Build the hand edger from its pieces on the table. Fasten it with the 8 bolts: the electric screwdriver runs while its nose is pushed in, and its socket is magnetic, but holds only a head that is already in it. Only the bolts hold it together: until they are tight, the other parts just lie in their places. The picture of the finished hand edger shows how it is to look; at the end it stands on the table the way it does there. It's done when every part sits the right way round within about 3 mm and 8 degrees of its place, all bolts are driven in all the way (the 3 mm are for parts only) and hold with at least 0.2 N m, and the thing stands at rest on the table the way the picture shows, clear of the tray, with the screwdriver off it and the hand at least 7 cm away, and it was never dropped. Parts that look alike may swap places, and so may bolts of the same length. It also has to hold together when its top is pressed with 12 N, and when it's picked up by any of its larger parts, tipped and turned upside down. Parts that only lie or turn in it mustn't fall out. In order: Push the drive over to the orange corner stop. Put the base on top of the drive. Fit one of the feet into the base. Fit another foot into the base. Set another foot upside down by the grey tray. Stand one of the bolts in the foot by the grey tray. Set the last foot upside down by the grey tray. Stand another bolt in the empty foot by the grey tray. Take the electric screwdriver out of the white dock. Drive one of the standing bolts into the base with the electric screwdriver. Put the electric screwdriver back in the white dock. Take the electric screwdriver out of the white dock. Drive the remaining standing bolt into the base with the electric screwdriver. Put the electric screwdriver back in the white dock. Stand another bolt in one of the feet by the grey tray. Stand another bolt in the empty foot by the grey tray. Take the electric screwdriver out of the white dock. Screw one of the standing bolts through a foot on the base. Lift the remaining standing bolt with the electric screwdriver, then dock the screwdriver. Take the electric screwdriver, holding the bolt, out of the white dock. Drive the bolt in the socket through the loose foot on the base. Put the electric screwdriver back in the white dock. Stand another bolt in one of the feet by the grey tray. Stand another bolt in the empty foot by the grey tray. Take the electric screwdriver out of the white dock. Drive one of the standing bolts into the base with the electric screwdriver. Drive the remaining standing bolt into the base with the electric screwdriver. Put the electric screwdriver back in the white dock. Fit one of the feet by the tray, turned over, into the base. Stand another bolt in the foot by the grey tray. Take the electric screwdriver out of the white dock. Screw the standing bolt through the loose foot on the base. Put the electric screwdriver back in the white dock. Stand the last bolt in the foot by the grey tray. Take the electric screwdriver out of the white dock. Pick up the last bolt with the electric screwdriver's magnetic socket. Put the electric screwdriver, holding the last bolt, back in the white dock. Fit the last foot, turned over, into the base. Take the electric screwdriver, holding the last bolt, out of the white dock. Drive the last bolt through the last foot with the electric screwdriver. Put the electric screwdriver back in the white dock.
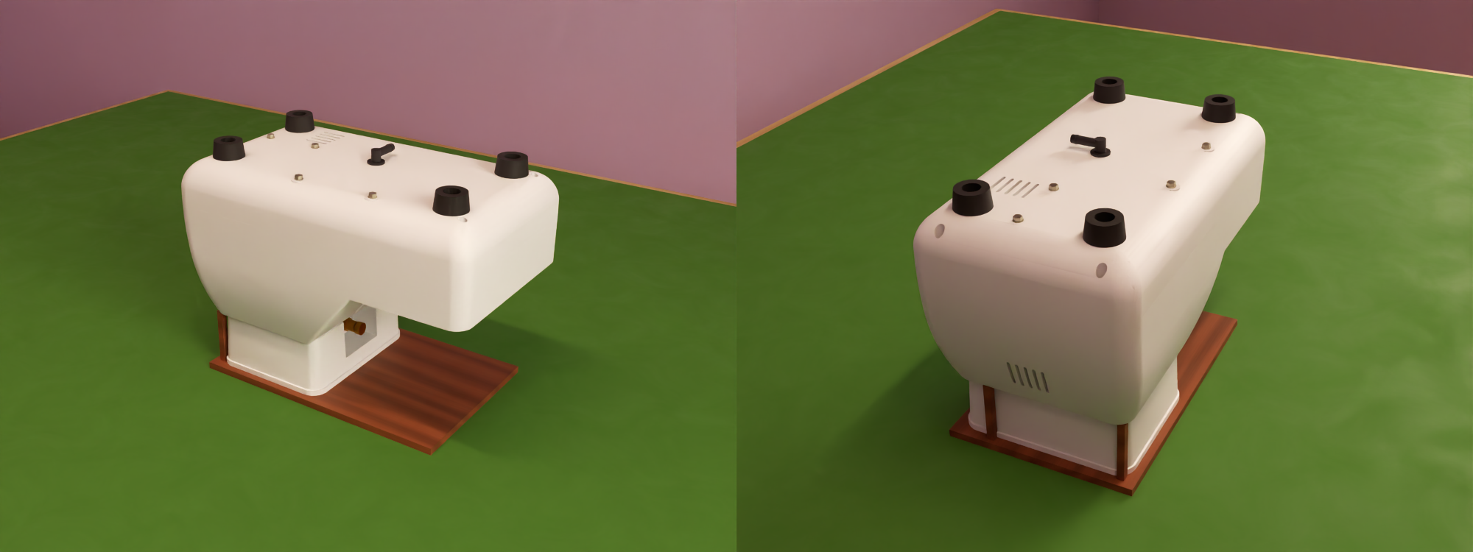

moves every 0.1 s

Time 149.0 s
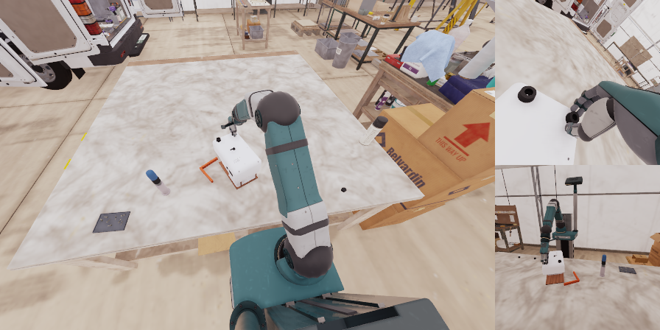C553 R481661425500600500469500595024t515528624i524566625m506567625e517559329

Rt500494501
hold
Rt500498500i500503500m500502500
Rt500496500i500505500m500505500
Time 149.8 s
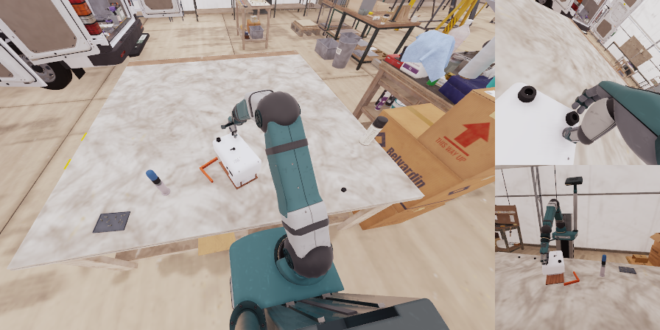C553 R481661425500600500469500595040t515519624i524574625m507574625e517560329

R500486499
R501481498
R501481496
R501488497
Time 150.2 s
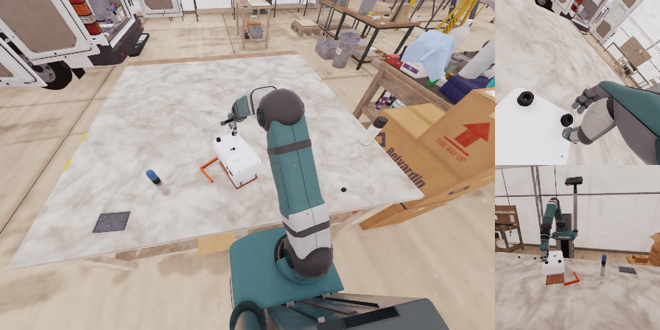C553 R481654424500600500469500595040t515519624i524574625m507574625e518556326

R500495499
hold
hold
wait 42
R501500500
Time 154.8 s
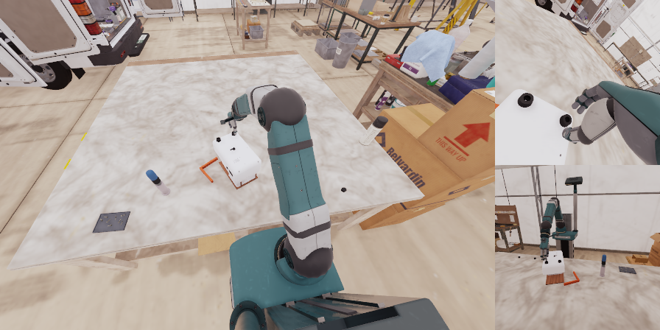C553 R481653424500600500469500595040t515519624i524574625m507574625e518555325

R508502498500501500500
R518505496500503500500
R531507493500505500500
R543509491500506500500
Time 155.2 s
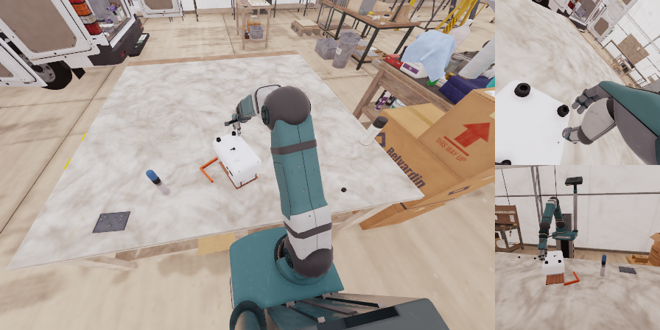C553 R489655422500600500473500596040t515519624i524574625m507574625e521554324

R548511490500508500500
R550513491500508500500
R550513491500508499500
R551512490500509500500
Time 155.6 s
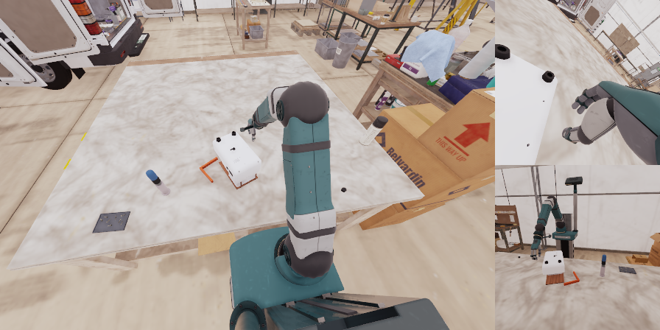C553 R509660418500600501484499599040t515519624i524574625m507574625e528551323

R551511488500509500500
R550511487499509500500
R549512487499509500500
R550513487500509499500
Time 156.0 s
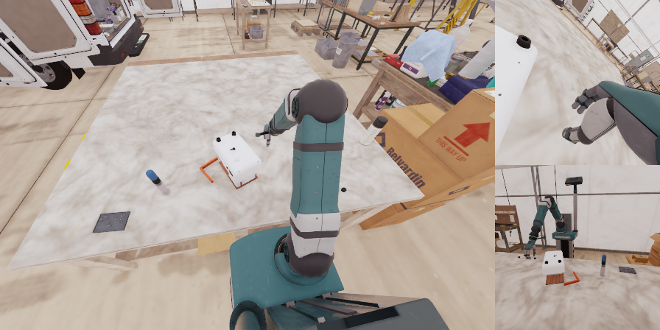C553 R530665412500600500498500600040t515519624i524574625m507574625e536549322

R550513486500509499500
R548513484500509500500
R547514481500510500500
R547514480500510500500
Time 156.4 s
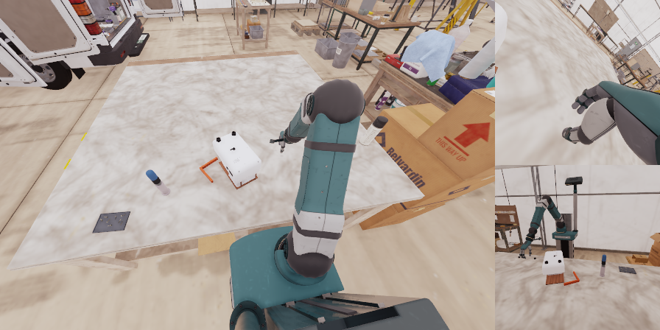C553 R550671405500600501513499599040t515519624i524574625m507574625e544549321

R548515480500510500500
R547515481500510500500
R546516480499510500500
R546516479499510500500
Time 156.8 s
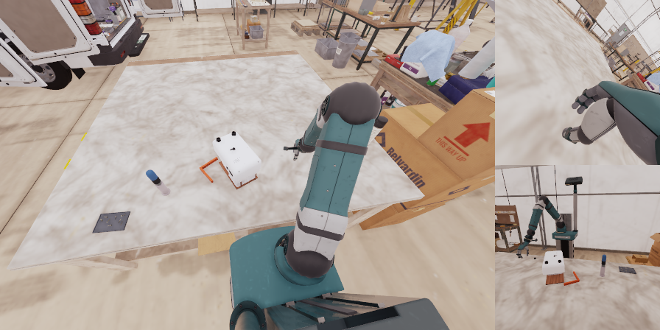C553 R569677397499600500528500596040t515519624i524574625m507574625e552551322

R547517479500510499500
R546517479500510499500
R545517478500511500500
R544517477500511500500
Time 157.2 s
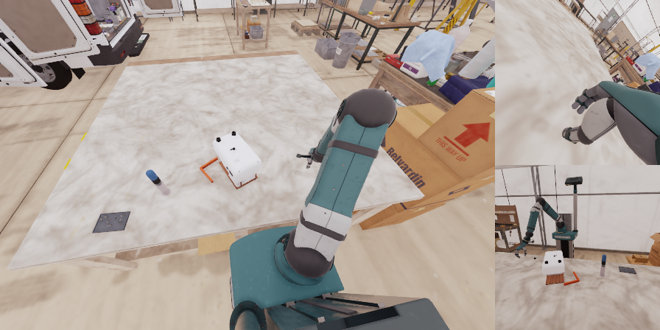C553 R586684389500600500541500591040t515519624i524574625m507574625e562555322

R545516476500511500500
R546515475500511499500
R545513474500510499500
R544512474500510499500
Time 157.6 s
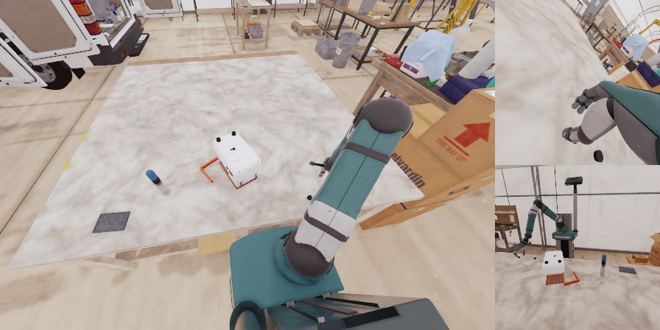C553 R607691377500600500557500582040t515519624i524574625m507574625e573559321

R542513474500511500500
R541515473500511500500
R542516474500510500500
R541515475500509499500
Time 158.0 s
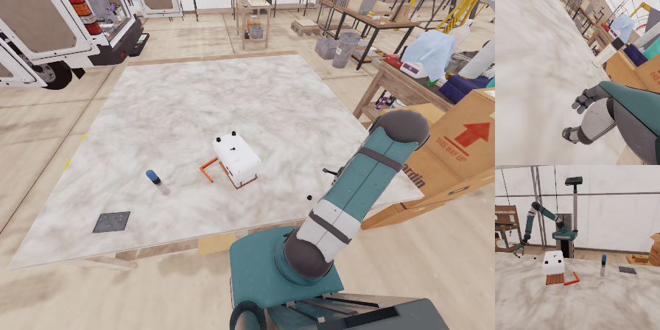C553 R624698367499600501569500572040t515519624i524574625m507574625e584564318

R534512479500508499500
R525508483500506500500
R515503490
R506501495
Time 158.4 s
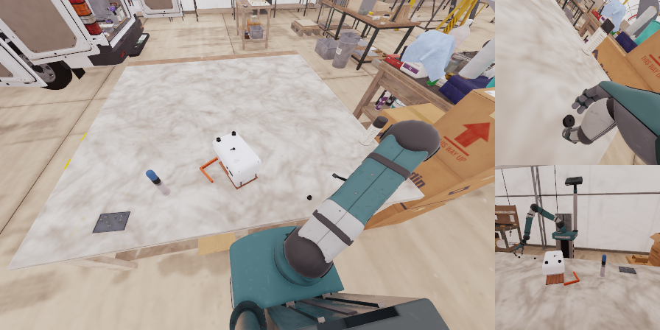C553 R635702360500600500575500566040t515519624i524574625m507574625e590568315

R502500498
R501500499500500500500
hold
hold
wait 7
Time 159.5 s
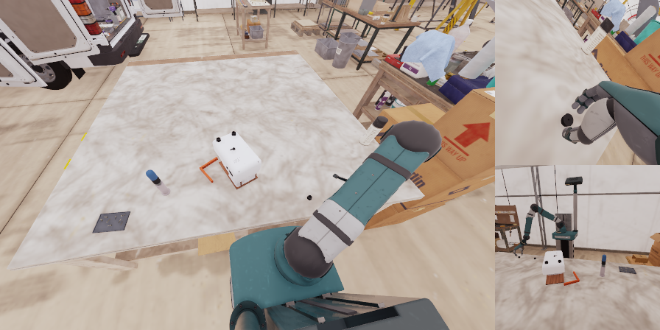C553 R635702360500600500575500566040t515519624i524574625m507574625e590568315

R501505500
R502514500
R503517501
R502515501
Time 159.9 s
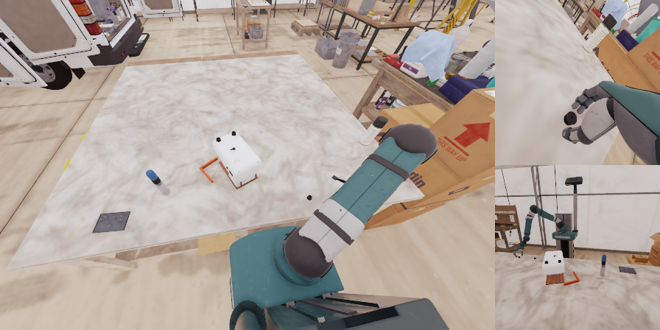C553 R636706360500600500575500566040t515519624i524574625m507574625e592572316

R501509501
R500504500
Rt500501500
hold
Rt500502500
Rt500506500i500496500m500495500
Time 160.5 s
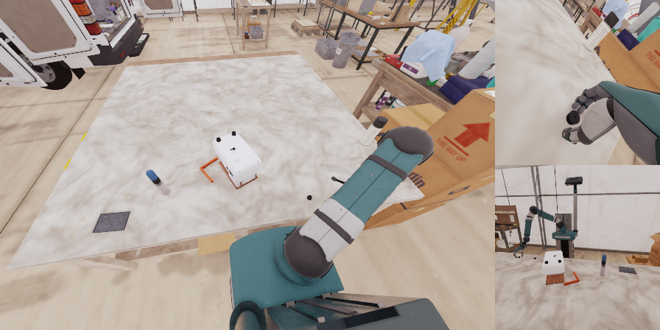C553 R637708360500600500575500566041t515518625i524574625m507574625e593574317

hold
Rt500513500i500489500m500488500
Rt500513499i500490500m500493500
Rt500509499i500496500m500495500
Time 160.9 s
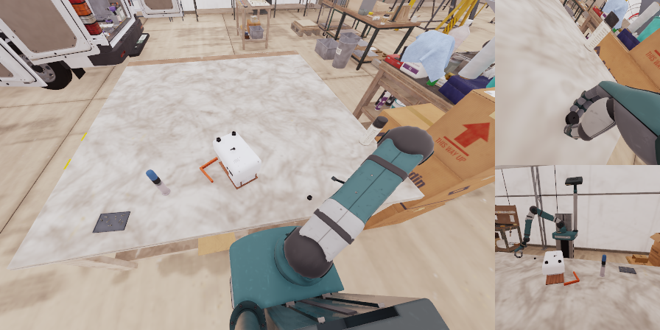C553 R636708360500600500575500566024t515525625i524564625m507564625e593574317

Rt500507499i500496500m500497500
Rt501503499i500499500m500499500
Rt501507498i500498499m500497498
hold
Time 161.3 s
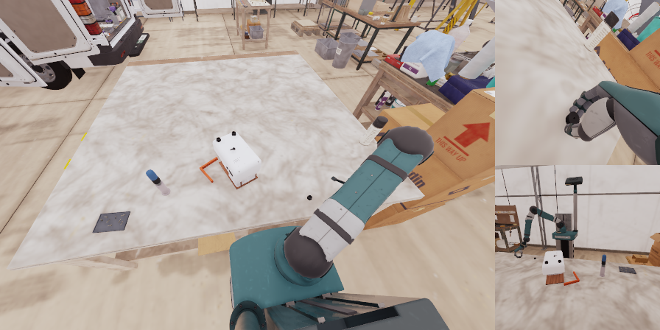C553 R636708360500600500575500566021t515527624i524563625m507563625e593574317

Rt501508498i499498499m500497499
hold
hold
Ri500497500
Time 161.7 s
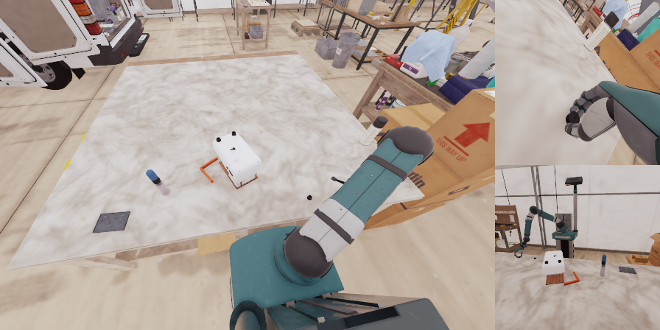C553 R636708360500600500575500566020t515528624i523563625m507562625e593574317

hold
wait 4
R500501500500500500500
hold
Rt500507499
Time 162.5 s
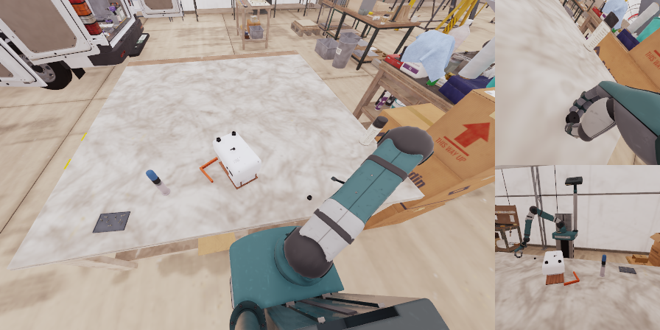C553 R637708360500600500575500566019t515528624i524562625m507562625e593574317

hold
hold
hold
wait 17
R500497499
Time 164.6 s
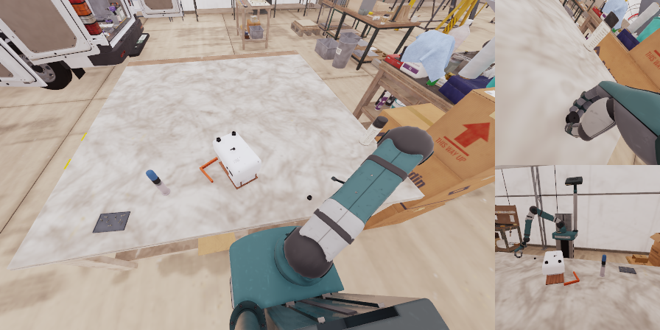C553 R636708360500600500575500566019t515528624i524563625m507562625e593574317

R501490499
R501485499
R500483500i499497499
R501483502
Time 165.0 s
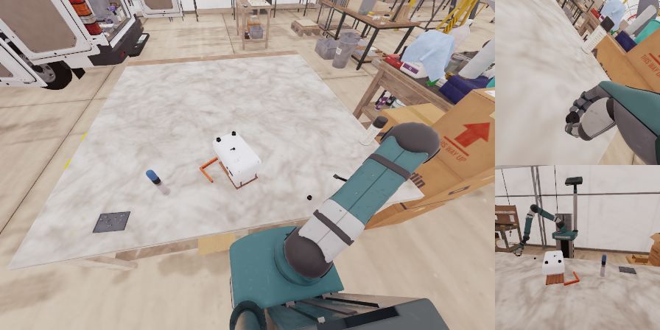C553 R637702360500600500576500566019t515528624i524563625m507562625e591569315

R501484503
R500480507500499500500
R498475511500498500500
R496467518500497500500t500506499
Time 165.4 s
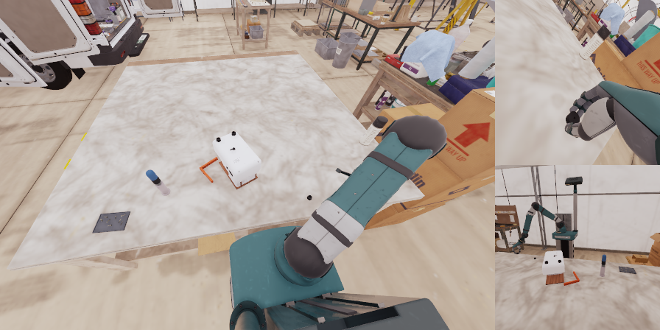C553 R637694363500600500575500567019t515528624i524563625m507562625e587563313

R495461525500495500500
R494458529500495500500
R494458530500495500500
R495458531500495500500
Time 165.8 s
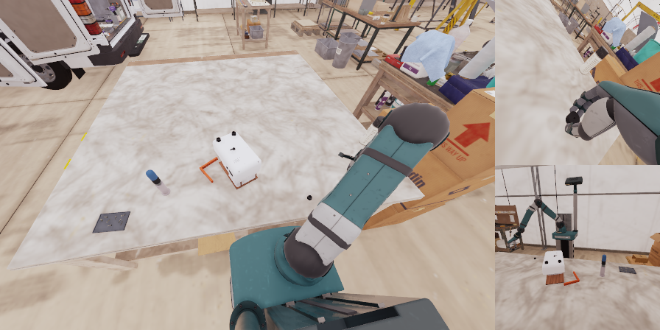C553 R635676374500600500570500572019t514528625i524563625m507562625e579555311

R495458532500495500500
R495460531500496500500
R495461528500496500500
R496468523500497500500
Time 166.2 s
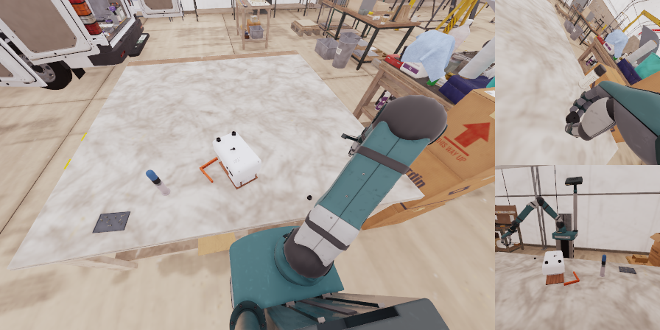C553 R633657388500600500564500577019t514528625i524563625m507562625e573551310

R497477516500498500500
R497488510
R498496504
R499499501500500500500
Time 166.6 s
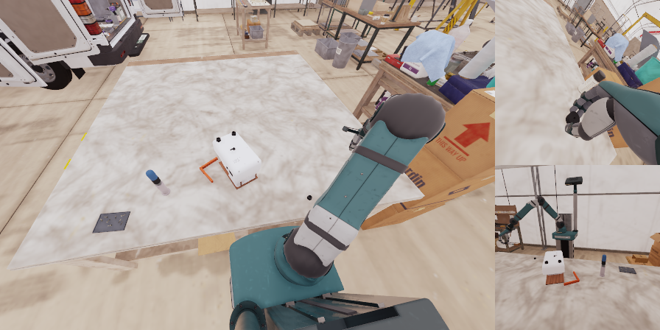C553 R632652392500600500563500578019t514528625i524563625m507562625e571550310

hold
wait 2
R499500500 B499500503
R496500502500499500500 B498500509
R491500506500498500500 B498500517
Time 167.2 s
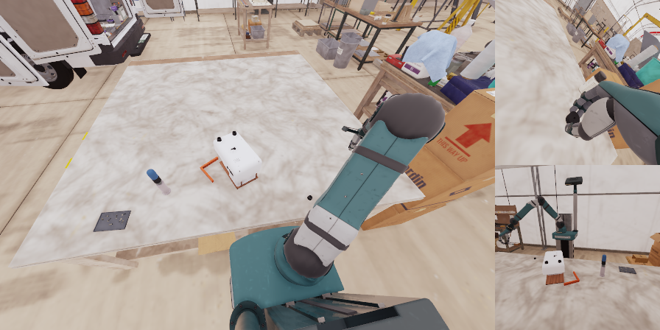C553 R631652392500600500562500578019t514528625i524563625m507562625e571550310

R487500508500497500500 B497500524
R486500509500497500500 B495500530
R486500509500497500500 B494500536
R486499508500497500500 B493500542
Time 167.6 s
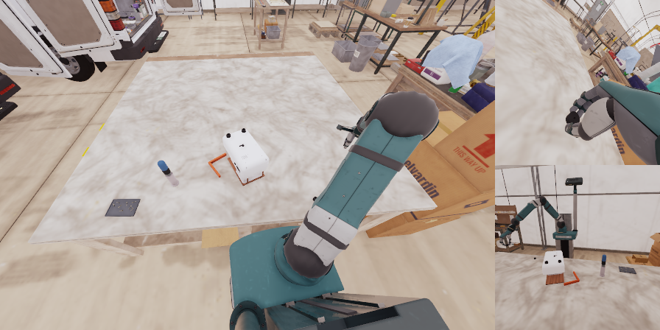C553 R626652396500600500559500581019t514528625i524563625m507562625e569550312

R485500509500497500500 B492500548
R485500508501497500500t501506499 B491500553
R486500507501498500500 B490499558
R487499507500498500500 B490499563
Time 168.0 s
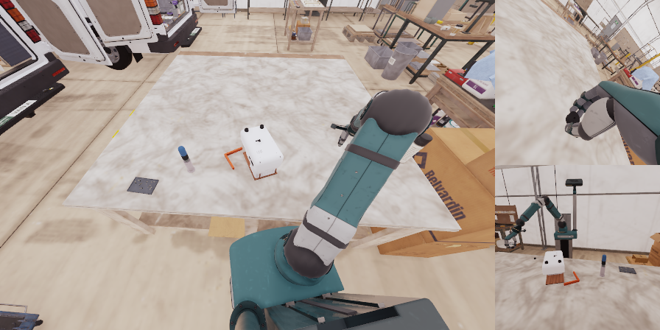C553 R620653399500600501556499583019t515528625i524563625m507562625e567549313

R487500506500497500500 B489499567
R488500506500498500500 B488499571
R490500505500498500500 B488499575
R491499504500498500500 B487499578
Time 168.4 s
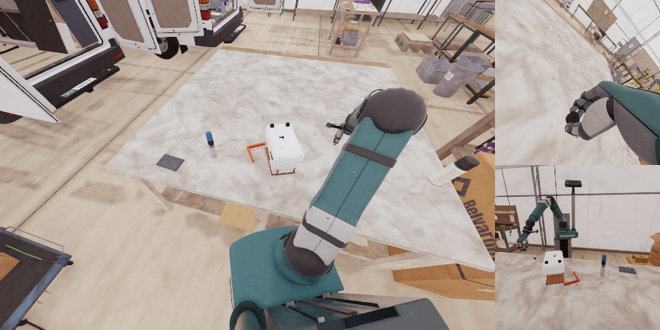C553 R615652402500600501553500585019t515528625i524563625m507562625e565549314

R491500504 B487499580
R492500503500499500500 B486499582
R494500503500499500500 B486499583
R495500502500499500500 B486499585
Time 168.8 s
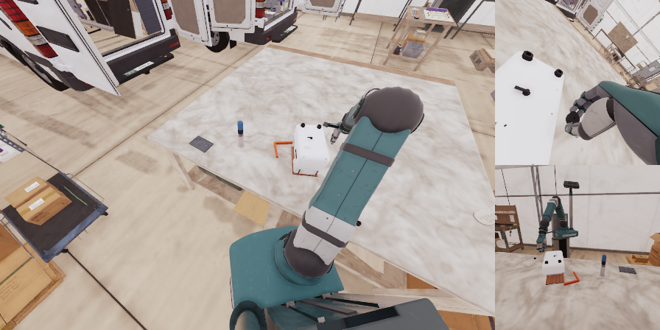C553 R612653403500600500551500586019t515528625i524563625m507562625e564549314

R496500501i500497499 B487499585
R498500501 B486499585
B486499583
B486499583
